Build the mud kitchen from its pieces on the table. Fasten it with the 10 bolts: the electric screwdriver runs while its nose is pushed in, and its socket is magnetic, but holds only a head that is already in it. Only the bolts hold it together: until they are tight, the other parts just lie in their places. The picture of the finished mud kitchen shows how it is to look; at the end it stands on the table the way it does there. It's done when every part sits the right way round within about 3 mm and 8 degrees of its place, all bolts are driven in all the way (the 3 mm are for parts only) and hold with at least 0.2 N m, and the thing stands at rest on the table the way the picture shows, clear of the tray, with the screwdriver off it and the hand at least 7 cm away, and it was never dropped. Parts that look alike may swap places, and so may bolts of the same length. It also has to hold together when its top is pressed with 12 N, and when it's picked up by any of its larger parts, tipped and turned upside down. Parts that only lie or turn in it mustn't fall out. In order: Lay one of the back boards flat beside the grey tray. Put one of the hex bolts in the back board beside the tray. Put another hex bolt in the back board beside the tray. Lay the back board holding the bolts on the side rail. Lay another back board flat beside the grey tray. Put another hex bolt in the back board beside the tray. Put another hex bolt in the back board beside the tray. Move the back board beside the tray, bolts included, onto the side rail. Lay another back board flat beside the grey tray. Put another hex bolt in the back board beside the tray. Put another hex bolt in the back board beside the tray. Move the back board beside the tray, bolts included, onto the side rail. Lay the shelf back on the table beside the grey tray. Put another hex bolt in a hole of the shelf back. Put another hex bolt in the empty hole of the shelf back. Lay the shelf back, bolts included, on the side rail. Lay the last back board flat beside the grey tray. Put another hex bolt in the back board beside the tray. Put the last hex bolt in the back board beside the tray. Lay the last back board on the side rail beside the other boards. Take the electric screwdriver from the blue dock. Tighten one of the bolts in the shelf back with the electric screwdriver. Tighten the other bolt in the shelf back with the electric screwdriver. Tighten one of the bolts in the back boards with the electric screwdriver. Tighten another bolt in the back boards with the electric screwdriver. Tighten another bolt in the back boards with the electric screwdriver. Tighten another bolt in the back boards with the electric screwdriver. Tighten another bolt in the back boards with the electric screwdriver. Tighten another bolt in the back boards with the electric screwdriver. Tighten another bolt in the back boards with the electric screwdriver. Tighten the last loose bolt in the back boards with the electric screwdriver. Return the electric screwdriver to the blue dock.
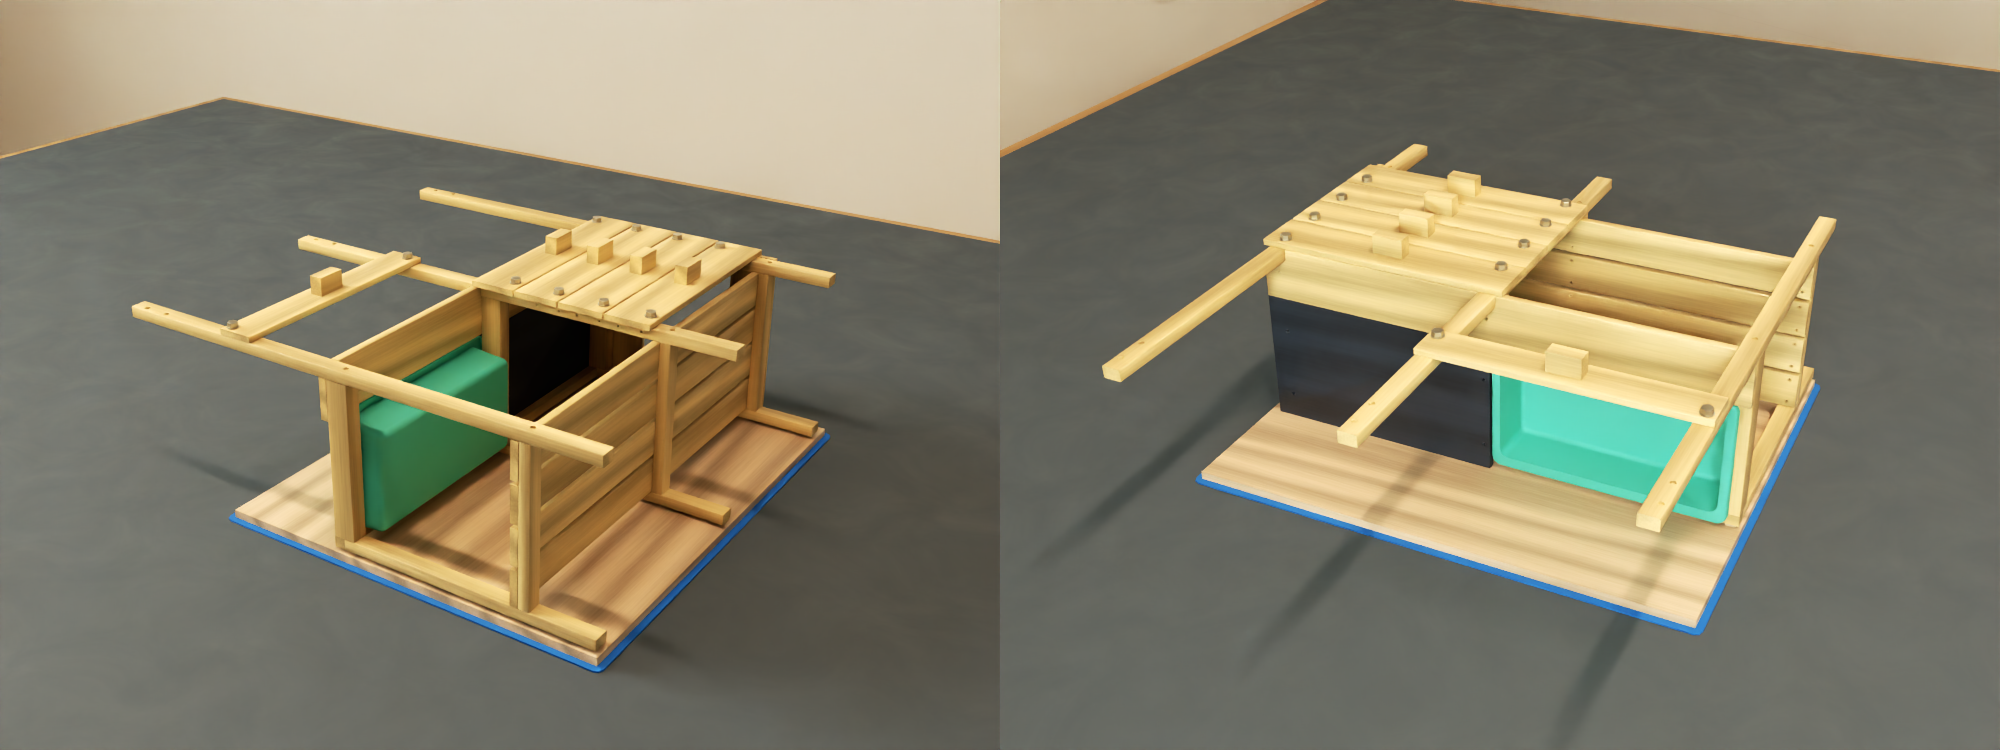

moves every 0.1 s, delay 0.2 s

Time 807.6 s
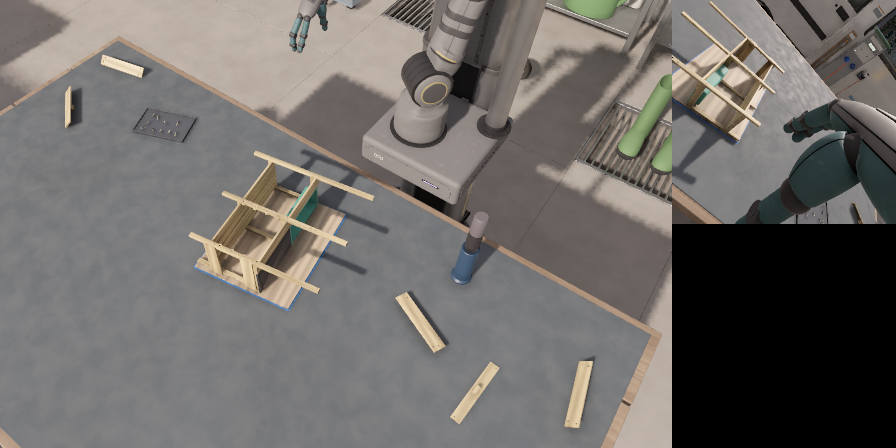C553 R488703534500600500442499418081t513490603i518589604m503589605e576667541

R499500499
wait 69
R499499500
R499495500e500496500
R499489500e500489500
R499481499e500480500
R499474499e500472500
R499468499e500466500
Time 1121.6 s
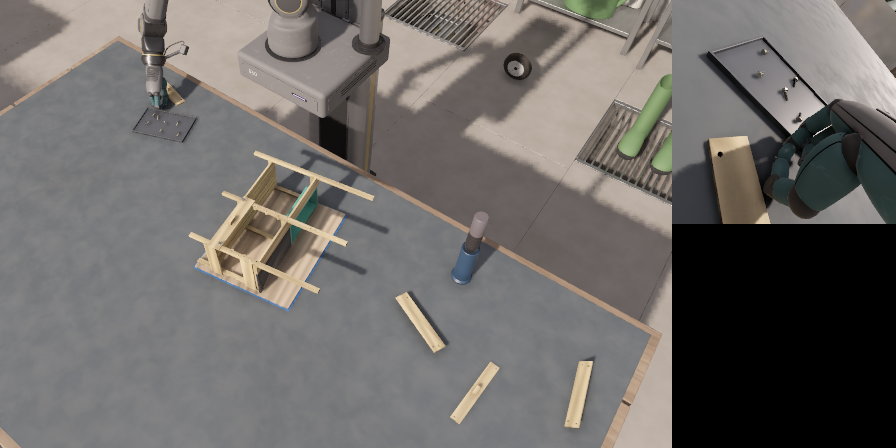C553 R380784563509600498483500401000t515534589i516545590m506537555e414670578

R502492500499497503500m500501499
R503492501499494506500
R505492502498491510500
R506492502497489513500
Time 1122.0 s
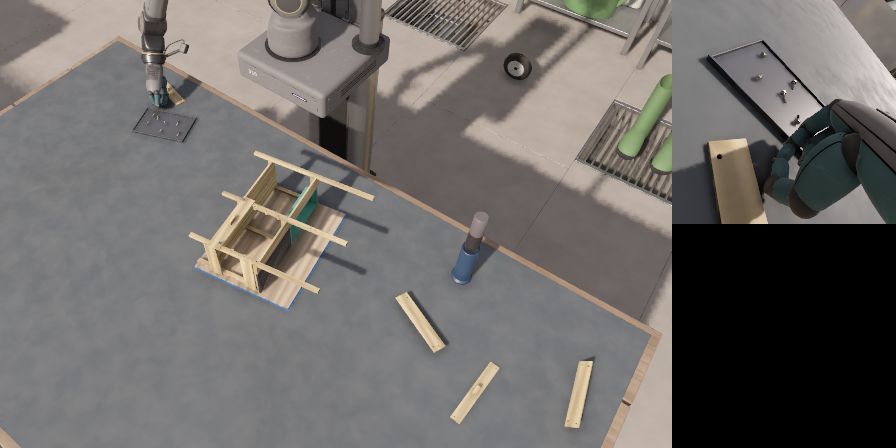C553 R380782563508600498484499401000t515534589i516545591m506537555e415669578

R507492503496487514500t500502500m500500501
R507492502496486515500
R508493502496486515500
R508493502496486515500
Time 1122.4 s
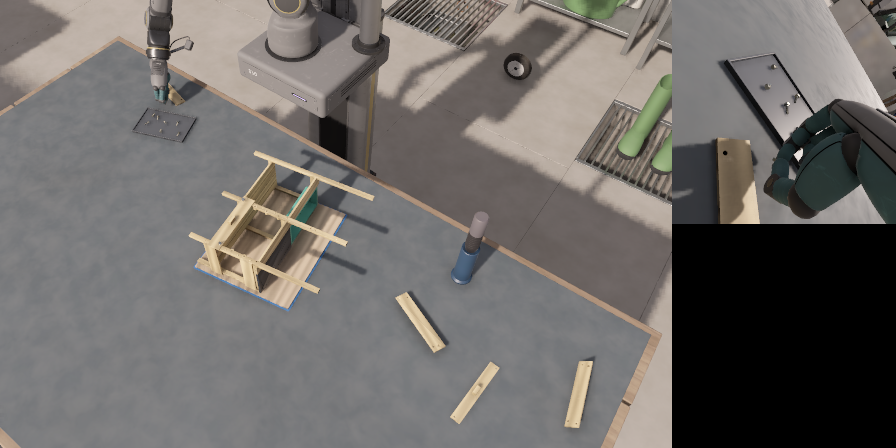C553 R381780564496600495495495400000t515534589i516545591m506538554e417665581

R508492502497486515500e507494515
R508492503497486515500
R507492504496486515500i500497499
R507493504496486514500
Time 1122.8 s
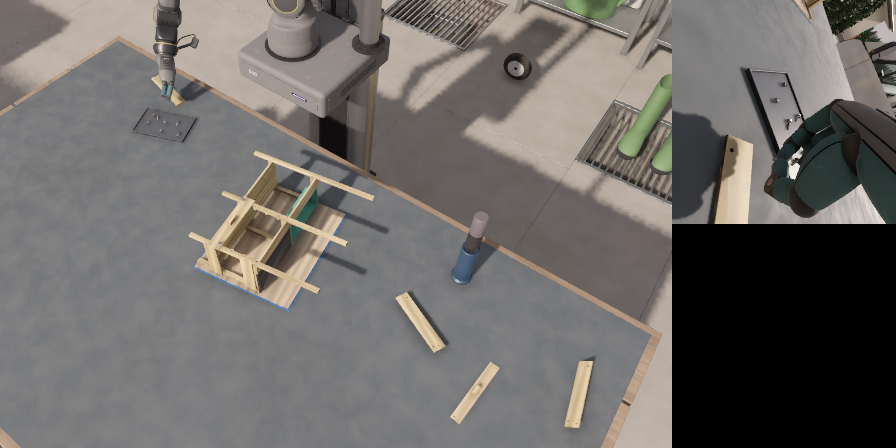C553 R384777565478597487515490402000t515534590i516545591m506538555e420663586

R507494503496486514500
R508494502497486515500t500502499
R508494502497486515500
R507493503496487515500
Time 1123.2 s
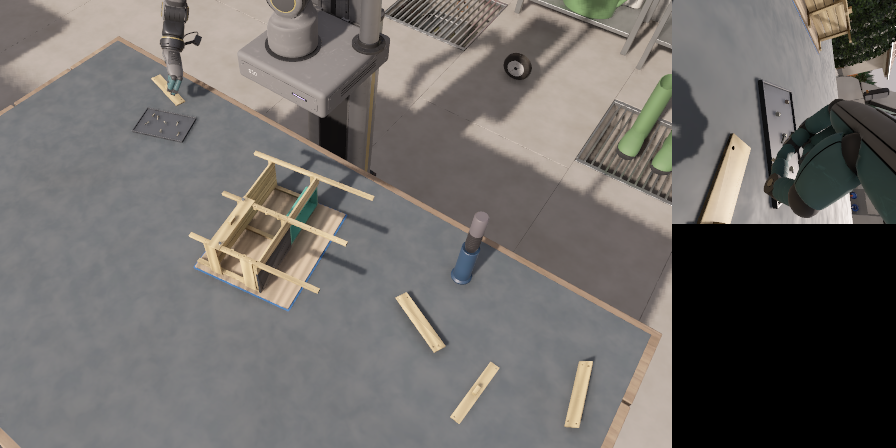C553 R386773566462589476536490407000t515534590i516545591m506538555e422661591

R506493503496487514500
R505493504496487514500
R504495503497488512500
R504496502498491510500
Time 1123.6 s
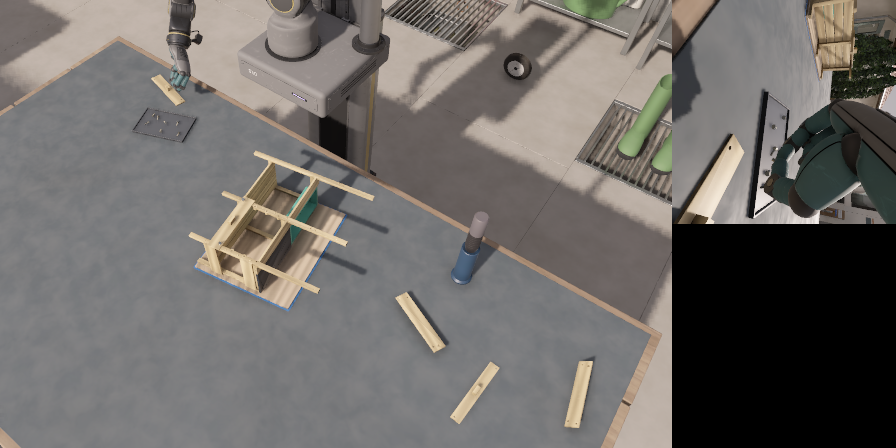C553 R389771567451579464553494415000t515534590i516545591m506538555e423661594

R502497501499495506500
hold
hold
hold
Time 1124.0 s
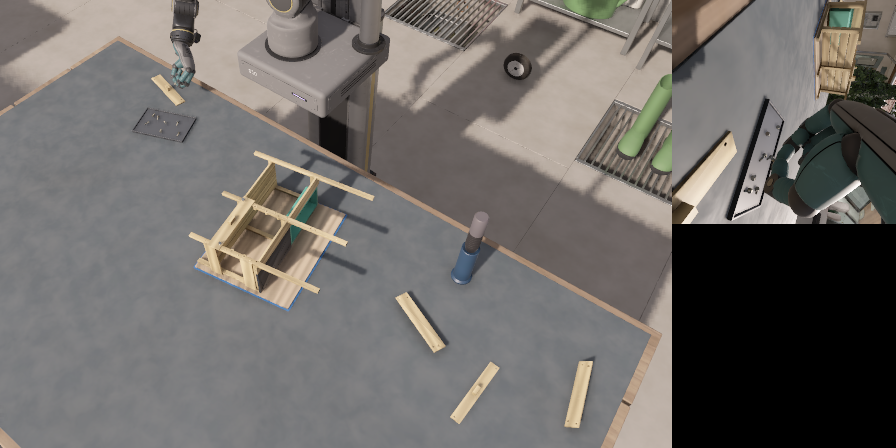C553 R390769567446571455563500422000t515534590i516545591m506538555e424661596

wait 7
R500501499i501497498
R501503500
R501507500
R501513500
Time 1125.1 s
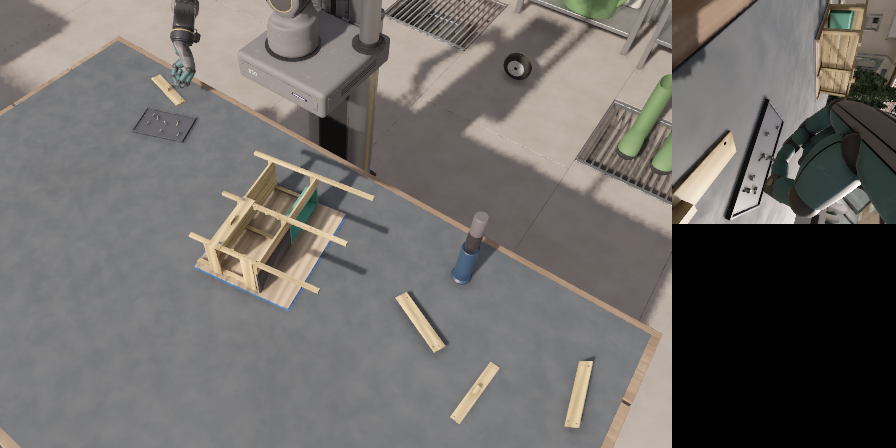C553 R390769567445571455563500423000t515534590i516545591m506538555e424661596

R500519499
R500521499
R500521500
R501516500
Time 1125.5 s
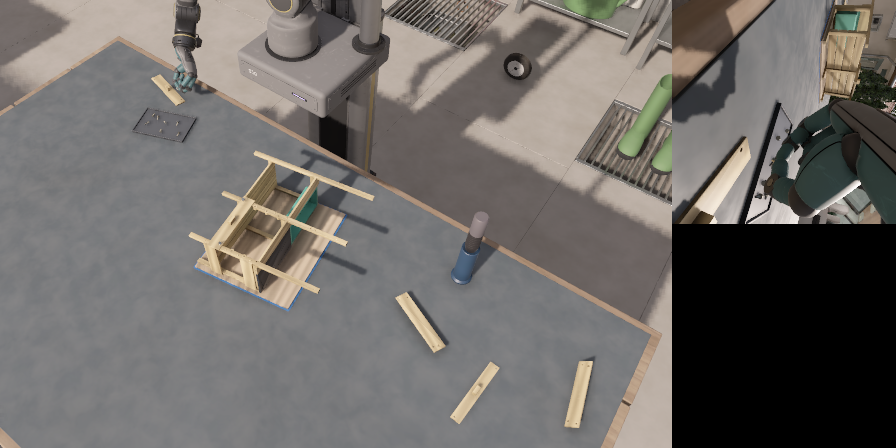C553 R390774568446571455564500423000t515534590i516545591m506538555e422665597

R501511500
R501506500
hold
hold
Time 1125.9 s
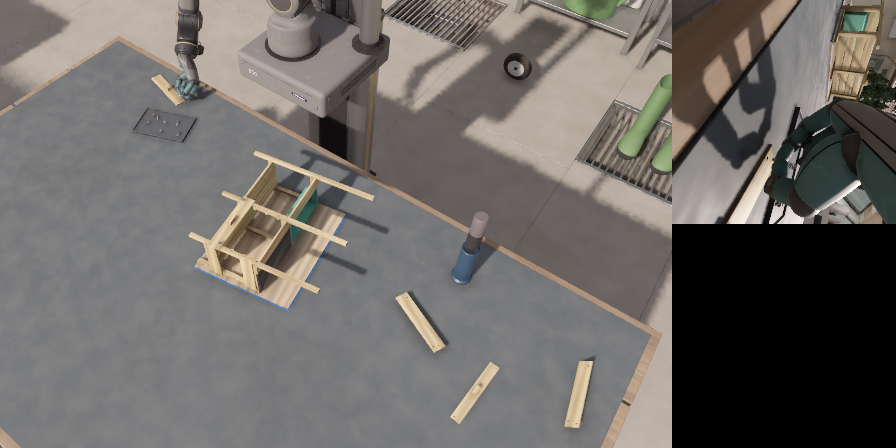C553 R391780568445571455564500423000t515534590i516545591m506538555e419670599

hold
Rt501502499
hold
hold
hold
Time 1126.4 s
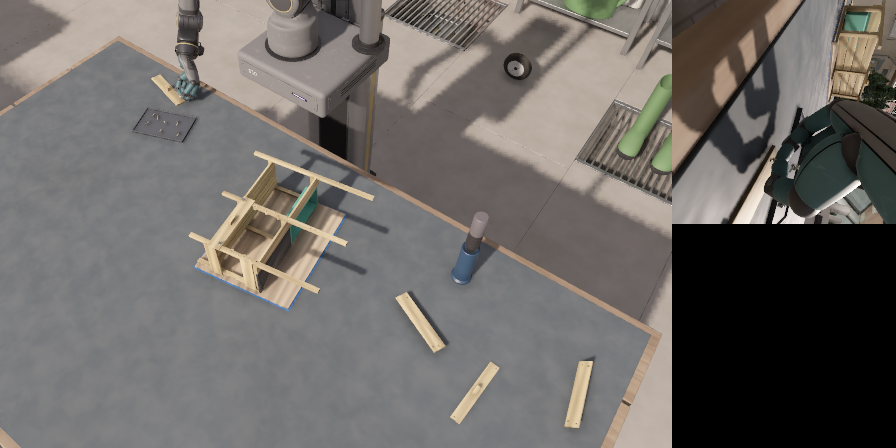C553 R391780568445571455563500423000t515534590i516545591m506538555e419670599

hold
R499500499
hold
R499500498
R499500498
R499501499
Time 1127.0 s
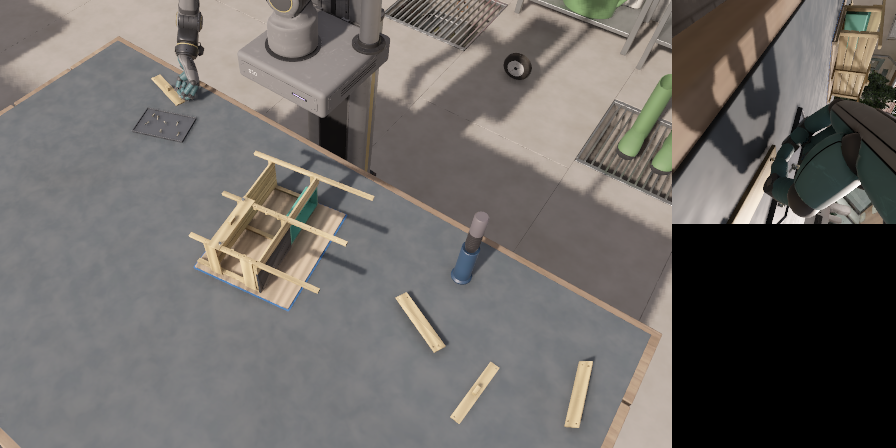C553 R391780568445571455563500423000t515534590i516545591m506538555e419671599

hold
hold
R499500499
R499500498
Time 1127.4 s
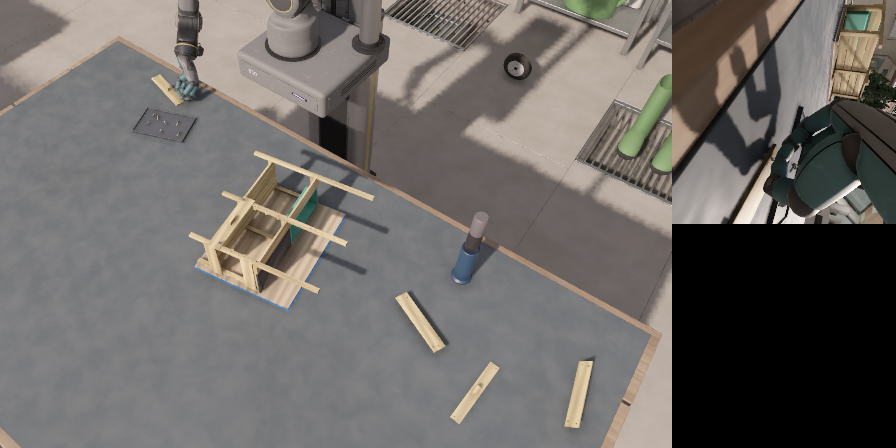C553 R390780568445571455563500423000t515534590i516545591m506538555e419671599

R499501497
hold
R499500498
hold
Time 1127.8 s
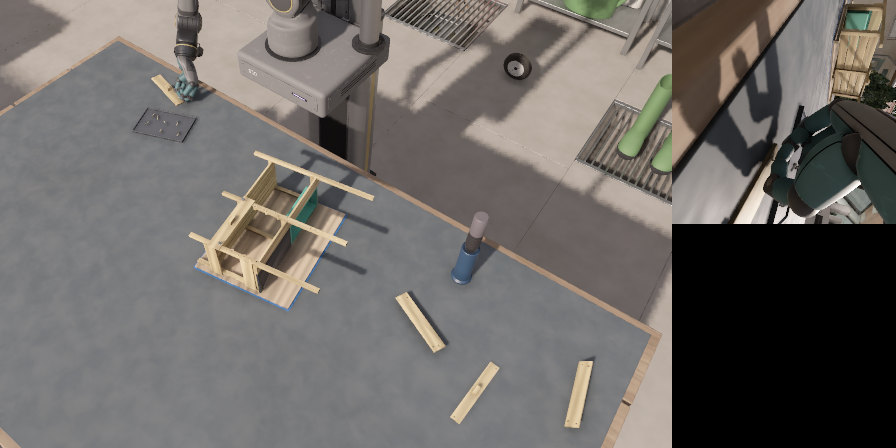C553 R390781567445571455563500423000t515534590i516545591m506538555e419671599

R500499500
R501500501
R501500502
hold
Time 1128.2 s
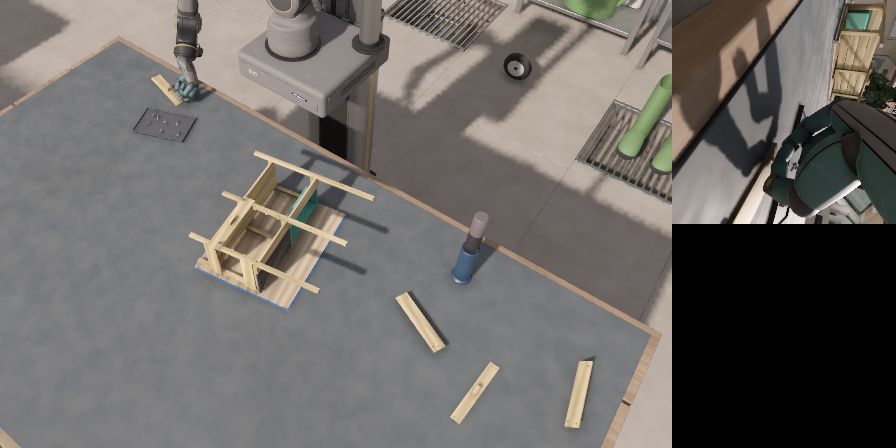C553 R390781567445571455564500423000t515534590i516545591m506538555e419671599

hold
hold
R500501499
R500501498
hold
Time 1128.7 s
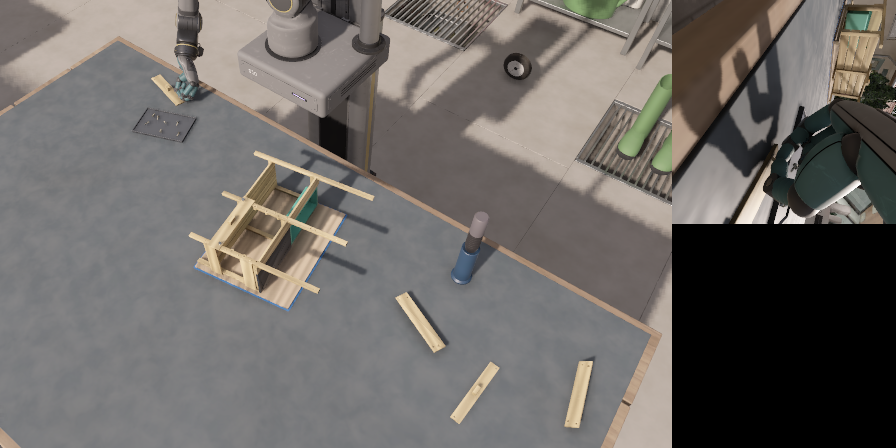C553 R390781567445571455563500423000t515534590i516545591m506538555e419671599

hold
hold
hold
hold
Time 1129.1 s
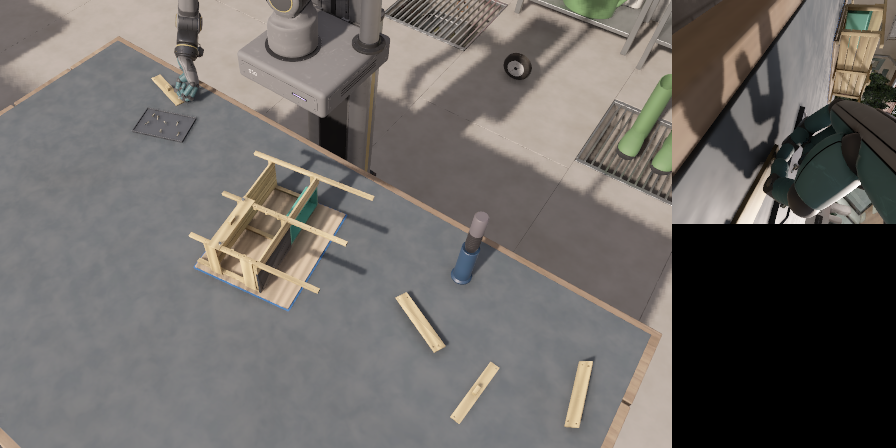C553 R390781567445571455563500423000t515534590i516545591m506538555e419671599

hold
R500500499498500503500
R500500500495500507500
R501501500492500511500
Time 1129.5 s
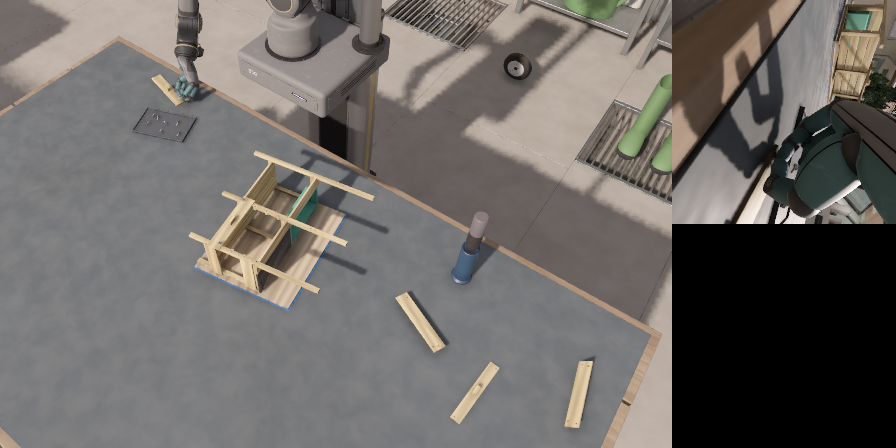C553 R390781567445571455563500423000t515534590i516545591m506538555e419671599

R501501501490500513500e506516523
R502501501489500513500
R501500501490500513500
R501500501490500513500
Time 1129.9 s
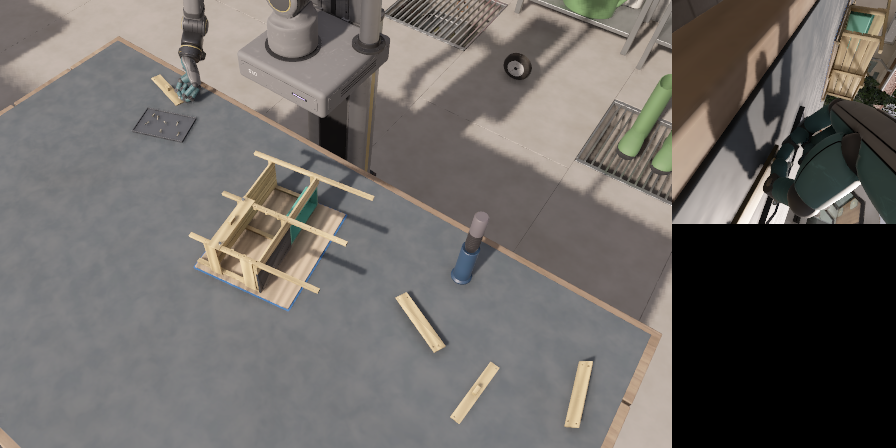C553 R390781567438560449564500423000t515534590i516545591m506538555e419675604

R500501500490500513500
R501501500491500511500
hold
R500500499
